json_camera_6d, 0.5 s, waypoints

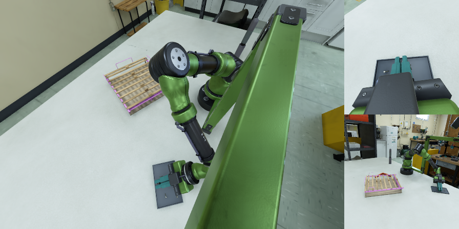R -47 261 434, -79 48 39, -29 -84 46, 6. Camera 528, 0 -47 -88
{"arm": {"position": [-0.047, 0.261, 0.434], "rotation": [-0.548, -0.248, -0.799, -0.288, -0.841, 0.458], "gripper": 0.006}}

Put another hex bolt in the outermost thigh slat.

{"arm": {"position": [-0.075, 0.248, 0.391], "rotation": [-0.403, -0.214, -0.890, -0.359, -0.857, 0.369], "gripper": 0.000}}
